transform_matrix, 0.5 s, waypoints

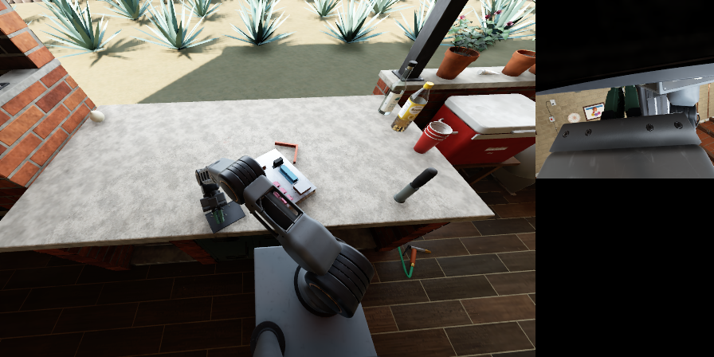R 314 335 31, -82 -26 -50, 31 -95 0, 6. Base. Head -4 54. Camera 13 162 716, 59 -4 -81, -7 -100 0
matrix: 0.477 0.306 -0.824 0.314 0.153 -0.952 -0.265 0.335 -0.866 0.000 -0.500 0.031; gripper: 0.006
base: 0.000 0.000 0.000
head: -0.069 0.943

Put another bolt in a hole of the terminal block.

matrix: 0.758 -0.106 -0.644 0.370 -0.081 -0.994 0.069 0.243 -0.648 0.000 -0.762 0.082; gripper: 0.000
head: -0.071 0.943
